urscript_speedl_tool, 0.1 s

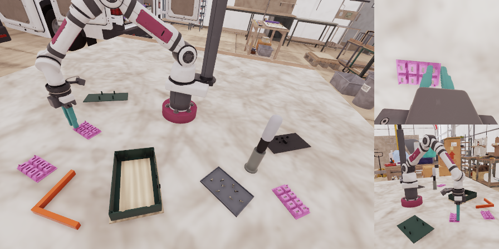R -408 469 539, 0 100 0, -85 0 53, 16. Camera 1258, 6 62 78, 99 -10 0

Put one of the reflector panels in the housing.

speedl(in_tool([-0.003, 0.004, 0.019, 0.00, 0.00, 0.00]), a=5)
rq_move(205)
